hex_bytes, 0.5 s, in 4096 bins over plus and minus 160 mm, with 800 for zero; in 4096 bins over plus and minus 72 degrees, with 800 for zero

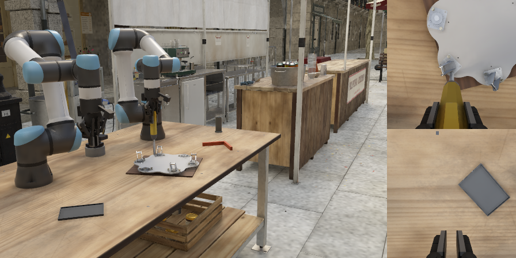R -364 344 1349, 0 100 0, -51 0 -86, 12. L -202 370 1856, 0 100 1, -44 1 -90, 29. Camera 576, 0 23 97, 100 2 0

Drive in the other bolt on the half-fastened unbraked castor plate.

800800800800800800DC0800800800800800800D21
